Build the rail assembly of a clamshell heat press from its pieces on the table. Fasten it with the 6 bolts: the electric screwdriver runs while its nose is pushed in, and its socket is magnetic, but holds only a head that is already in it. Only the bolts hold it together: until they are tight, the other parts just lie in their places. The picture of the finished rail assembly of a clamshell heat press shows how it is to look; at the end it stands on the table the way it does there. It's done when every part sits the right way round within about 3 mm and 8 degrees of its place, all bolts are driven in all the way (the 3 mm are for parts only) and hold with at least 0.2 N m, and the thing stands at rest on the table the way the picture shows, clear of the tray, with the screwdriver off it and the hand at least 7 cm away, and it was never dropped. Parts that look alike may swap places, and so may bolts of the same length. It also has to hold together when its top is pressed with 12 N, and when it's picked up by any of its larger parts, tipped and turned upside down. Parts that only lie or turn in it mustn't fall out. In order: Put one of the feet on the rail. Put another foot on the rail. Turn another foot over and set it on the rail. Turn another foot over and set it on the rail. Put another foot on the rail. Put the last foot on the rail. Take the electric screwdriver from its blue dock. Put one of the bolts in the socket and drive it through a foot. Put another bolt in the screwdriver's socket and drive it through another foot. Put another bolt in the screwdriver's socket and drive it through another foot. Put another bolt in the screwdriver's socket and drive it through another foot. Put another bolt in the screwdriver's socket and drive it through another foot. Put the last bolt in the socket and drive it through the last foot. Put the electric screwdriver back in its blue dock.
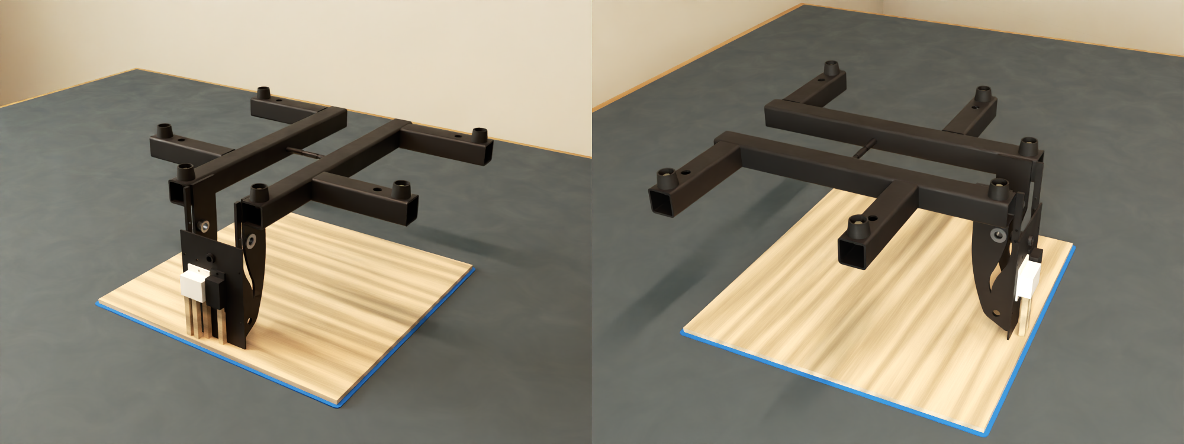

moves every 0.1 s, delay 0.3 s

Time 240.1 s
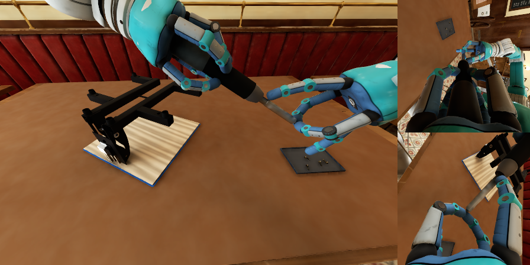C541 R545538292431571515522501597000t500495611i575500622m500506611r424500621e634474242 L510516300587547483547435559022t500517623i518500623m500482622r483500623e399458304 E512542

Li459504465m501539463r540505468
Li459505465m501539463r540505468
Li459505465m501539463r540505468
Li459505465m501539463r540505468
Li459505465m501539463r540505468
Li459505465m501539463r540505468
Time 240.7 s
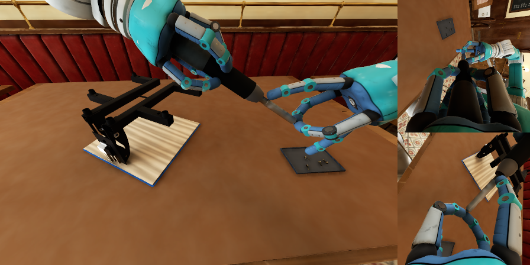C541 R545538292431571515522501597000t500495611i575500622m500506611r424500621e634474242 L510516300587547483547435560022t500517623i518500623m500482622r483500623e399458304 E512542

Li459505465m501539463r540505468
Li459505465m501539463r540505468
Li459505465m501539463r540505468
Li459505465m501539463r540505468
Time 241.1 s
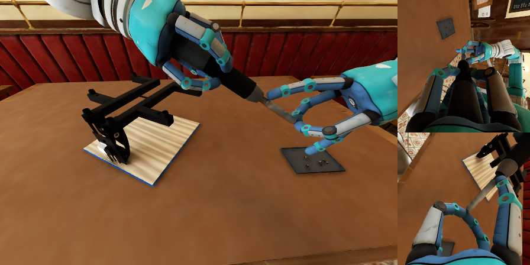C541 R545538292431571515522501597000t500496611i575500622m500506611r424500621e634474242 L510516300587547483547435559022t500517623i518500623m500482622r483500623e399458304 E512542

Li459505465m501539463r540505468
L501498499i459505465m501539463r540505468
L501499499i459505465m501539463r540505468
L502500499i459505465m501539463r540505468
R499497499 L502500498i459505465m501539463r540505468
L502500498i459505465m501539463r540505468
Rm500487488 L503499498t500470478i459505465m501539463r540505468
L503500498i459505465m501539463r540505468
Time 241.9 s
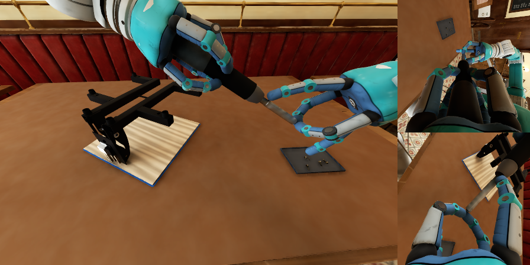C541 R545538292431571515523501597000t500496611i575500622m500506611r424500621e635474242 L510517300587547483547435560022t500517623i518500623m500482622r482500623e400458304 E512542

L503500498t500469477i459505465m501539463r540505468
Li459505465m501539463r540505468
R498498499t500506495m500487489 Lt500469478i459505466m501539464r539505469
Rt500503498m500494496 Lt500470478i459505465m501539463r540505468
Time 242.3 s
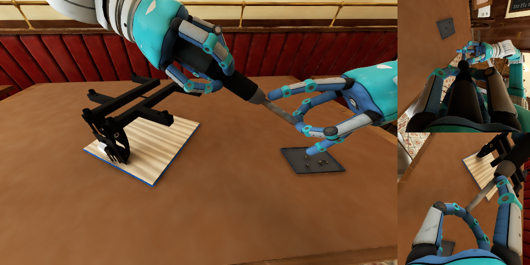C541 R545538292431571515523501597000t500495611i575500622m500506611r424500621e635474241 L511518300587547483547435560022t500517623i518500623m500482622r483500623e401459304 E512542

Rt500499500m500501500 Li459505465m501539463r540505468
Rt500498500m500502500 Lt500469477i459505465m501539463r539505468
Rt500497500m500503500 Li459505465m501539463r539505468
Li459505465m501539463r539505468
Lt500469478i459505466m501539464r539505469
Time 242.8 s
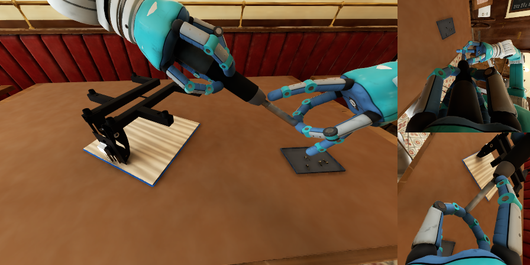C541 R545538292431571515523501597000t500495611i575500622m500507611r424500621e635474241 L511518300587547483547435560022t500517622i518500623m500482622r483500623e401459304 E512542

Li459505465m501539463r539505469
Rt500498500m500503501 Li459505465m501539463r539505469
Rt500494500i509500495m500508501r491500495 Li459505465m501539463r539505468
Ri514500492m500509501r486500492 Li459505466m501539464r539505469
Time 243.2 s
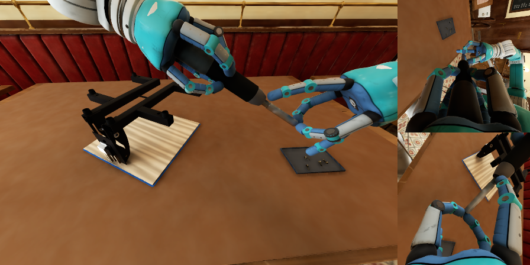C541 R545538292431571515523501597002t500492611i575500622m500508610r424500621e635474241 L511518300587547483547435560022t500517623i518500623m500482622r483500623e401459304 E512542

Rm500509502 Lt500470478i459505465m501539463r539505468
Ri510500494m500504501r490500494 Li459505465m501539463r539505469
Ri508500495m500499500r492500494 Li459505465m501539463r539505468
Ri507500495m500497500r494500495 Lt500469477i459505465m501539463r539505468
Ri505500496 Li459505465m501539463r539505468
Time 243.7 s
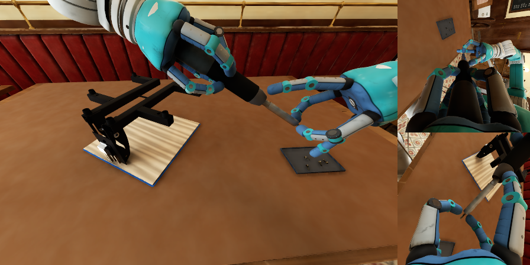C541 R544538292431571515522501597016t500487611i587500615m500516611r412500615e634474242 L511518300587547483547435560022t500517623i518500623m500482622r483500623e401459305 E512542

Rr497500497 Lt500469478i459505465m501539463r539505469
Lt500470478i459505465m501539463r539505468
Ri501500499 Li459505465m501539463r539505469
Lt500469478i459505466m501539464r539505469
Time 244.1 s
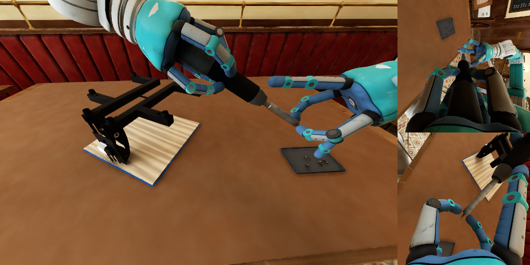C541 R544538292431571515522501597014t500486611i595500609m500514611r407500612e634474242 L511518300587547483547435560022t500517623i518500623m500482622r482500623e401459305 E512542

Li459505465m501538463r539505468
Li459505466m501539464r539505469
Li459505465m501539463r539505469
Li459505465m501539464r539505469
Li459505465m501539464r539505469
Li459505465m501538464r539505469
Li459505465m501538464r539505469
Li459505465m501538464r539505469
Li459505465m501539464r539505469
Li459505465m501538464r539505469
Li459505465m501538464r539505469
Li459505465m501538464r539505469
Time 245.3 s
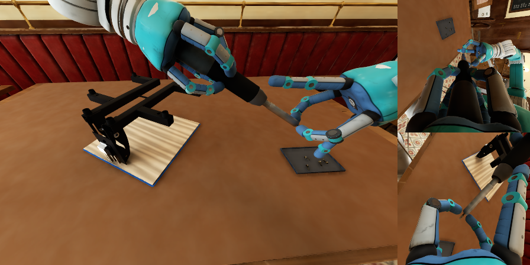C541 R545538292431571515522501597014t500486611i595500610m500514611r407500612e634474242 L511518300587547483547435560022t500517623i518500623m500482622r482500623e401459305 E512542

Li459505465m501538464r539505469
Li459505465m501538464r539505469
Li459505465m501538464r539505469
Li459505465m501538464r539505469
Li459505465m501538464r539505469
Li459505465m501538464r539505469
Li459505465m501538464r539505469
Li459505465m501538464r539506469
Li459505465m501538464r539506469
Li459505465m501538464r539506469
Li459505465m501538464r539506469
Li459505465m501538464r539506469
Li459505465m501538464r539506469
Li459505465m501538464r539506469
Li459505465m501538464r539506469
Li459505465m501538464r539506469
Li459505465m501538464r539506469
Li459505465m501538464r539506469
Li459505465m501538464r539506469
Li459505465m501538464r539506469
Li458505465m501538464r539506469
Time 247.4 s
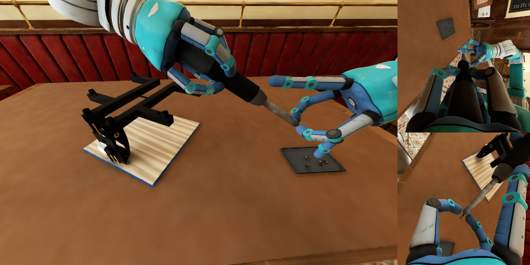C541 R545538292431571515522501597014t500486611i595500610m500514611r407500612e634474242 L511518300587547483547435560022t500517623i518500623m500482622r482500623e401459305 E512542

Li458505465m501538464r539506469
Li458505465m501538464r539506469
Li458505465m501538464r539506469
Li458505465m501538464r539506469
Li458505464m501538464r539506469
Li458505464m501538464r539506469
Li458505464m501538464r539506469
Li458505464m501538464r539506469
Li458505464m501538464r539506469
Li458505464m501538464r539506469
R501497499 L499497499i458505464m501538464r539506469
R505493499 L494494500i458505464m501538464r539506469
R510489498500500499500 L488489502502501502500i458505464m501538464r539506469
R516486497499500498500 L479482505508504506500i458505464m501538464r539506469
R522488499497502495500 L474477507514508512500i458505464m501538464r539506469
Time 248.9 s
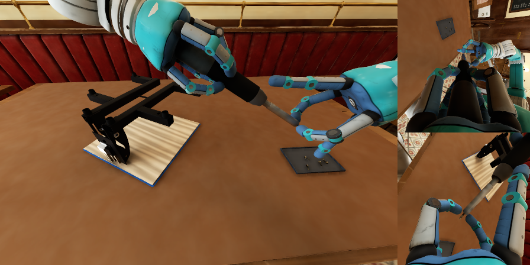C541 R545537292431571515522501597014t500486611i595500610m500514611r407500612e635473241 L511518300587547483547435560022t500517623i518500623m500482622r482500623e400459304 E512542

R530499503494505489500 L474474508520513517500i458505464m501538464r539506469e508434483
R536510507491507484500 L476473510524517522500t500469477i458505464m501538464r539506469e516434480
R537518513489510480500 L478473512524520525500i458505464m501538464r539506469
R536525517488513477500 L480474513523522526500i458505464m501538464r539506469
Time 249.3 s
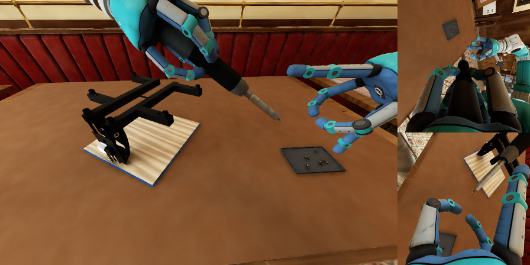C542 R553533292436575514525503597014t500486611i595500610m500514611r407500612e637468237 L502511302579560484560433545022t500517623i518500623m500482622r482500623e399438298 E512542

R534530518489514475500e482494529 L481475513521525526500t500469478i458505465m501538465r539506469
R532534517490514475500 L481477513518525526500i458505464m501538464r539506469
R530536516492513476500 L482483513513524524500i458505465m501538465r539506469
R529538515494511479500 L484492511510521521500i458505464m501538464r539506469
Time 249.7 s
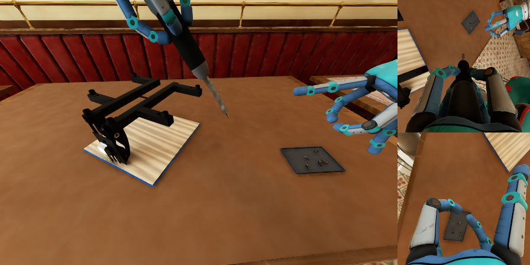C541 R570544298464593508542509590014t500486611i595500610m500514611r407500612e632465245 L492502308548587491588452500022t500517623i518500623m500482622r482500623e409417291 E512542

R528538514497507486500 L488502509507518518500t500470478i458505464m501538465r539506469
R525537510499504492500 L491509506505515515500i458505464m501538465r539506469
R519532506 L495510503502509509500i458505464m501538465r539506469
R512525504 L498506500501504503500i458505464m501538465r539506469
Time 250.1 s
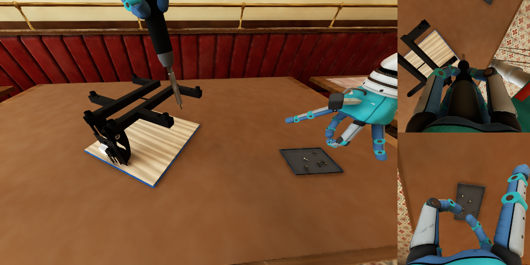C542 R583561309496600500558502581014t500486611i595500610m500514611r407500612e623471261 L482498317514599498592486464022t500517623i517500623m500482622r482500623e417412292 E512542

R506516502 L498502499i458505464m501538465r539506469
R502509501 Li458505464m501538465r539506469
R501504500 Li458505464m501538465r539506469
Li458505464m501538465r539506469
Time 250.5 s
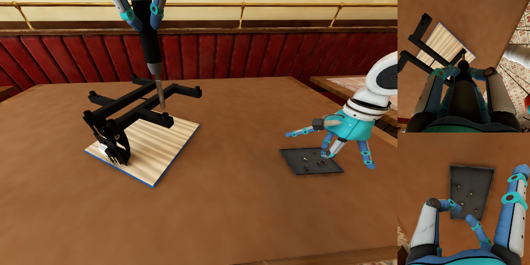C543 R588574313501600499560500580014t500486611i595500610m500514611r407500612e618478263 L477501319503600500588498453022t500517623i517500623m500482622r482500623e418411294 E512542

R499498499 Li458505464m501538465r539506469
Li458505464m501538465r539506469
Li458505464m501538465r539506469
Li458505464m501538465r539506469
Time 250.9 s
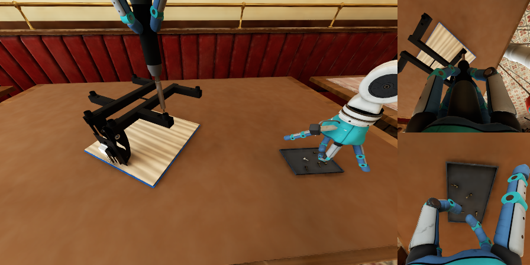C542 R591577312501600500560500580014t500486611i595500610m500514611r407500612e620480262 L480503318503600500588497453022t500517623i517500623m500482622r482500623e421412293 E512542

Li458505464m501538465r539506469
Li458505464m501538465r539506469
Li458505464m501538465r539506469
Li458505464m501538465r539506469
Li458506464m501538465r539506469
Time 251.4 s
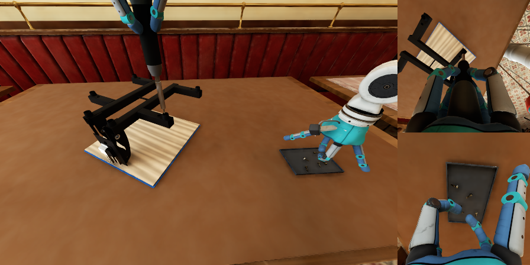C542 R591577312501600500560500580014t500486611i595500610m500514611r407500612e620480262 L480503318503600500588497453022t500517623i517500623m500482622r482500623e421413293 E512542

Li458506464m501538465r539506469
Li458506464m501538465r539506469
Li458506464m501538465r539506469
Li458506464m501538465r539506469
Li458506464m501538465r539506469
Li458506464m501538465r539506469
Li458506464m501538465r539506469
Li458506464m501538465r539506469
Li458506464m501538465r539506469
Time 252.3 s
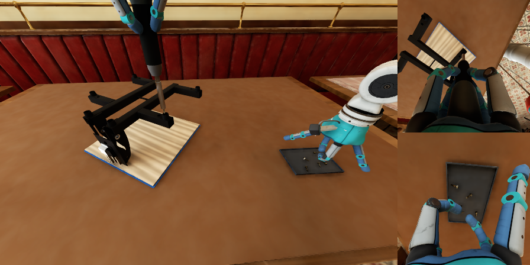C542 R591577312501600500560500580014t500486611i595500610m500514611r407500612e620480262 L480503318503600500588497453022t500517623i517500623m500482622r482500623e421412293 E512542

Li458506464m501538465r539506469
L500498499i458506464m501538465r539506469
L500500499i458506464m501538465r539506469
L500501500i458506464m501538465r539506469
L500502500i458506464m501538466r539506469
L500501500i458506464m501538466r539506469
